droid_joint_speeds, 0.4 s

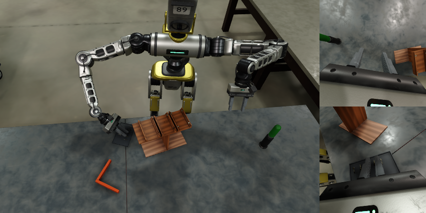R joints 65 72 -105 90 -20 39 -110, 415 -271 797, 26 78 -58, 95 -32 0, 13. L joints 134 74 -116 127 -91 81 52, 408 291 1063, 42 0 -91, 0 -100 0, 50. Torso joints 397. Base. Camera 1067 -77 1880, -62 0 -78, -4 100 3

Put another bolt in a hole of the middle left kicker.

[-0.09, -0.10, 0.03, -0.16, 0.05, 0.09, -0.13, 0.88, 0.00, 0.00, 0.00, 0.00, 0.00, 0.00, 0.00, 0.55, 0.000, 0.000, 0.000, 0.000]
